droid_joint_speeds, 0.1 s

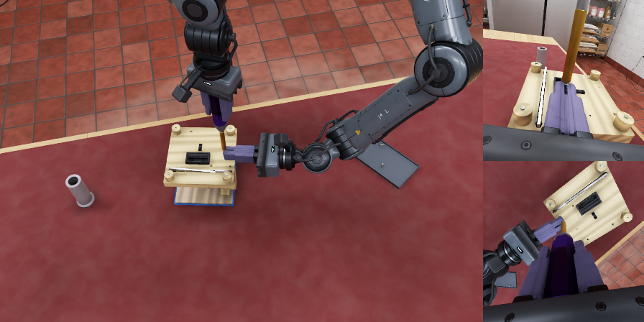R joints 95 -1 -112 101 -67 1 11, 362 56 329, 0 1 -100, 0 -100 -1, 29. L joints 34 40 -111 78 39 34 -129, 357 67 167, 33 -94 -9, -94 -33 0, 2. Torso joints 621. Base. Camera 874 406 1078, -47 -28 -84, -46 89 -4

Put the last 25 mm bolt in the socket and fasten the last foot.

[0.02, 0.01, 0.02, 0.02, -0.02, 0.02, 0.02, 0.80, 0.00, 0.01, 0.00, 0.01, 0.00, 0.00, 0.00, 1.00, 0.000, 0.000, 0.000, 0.00]
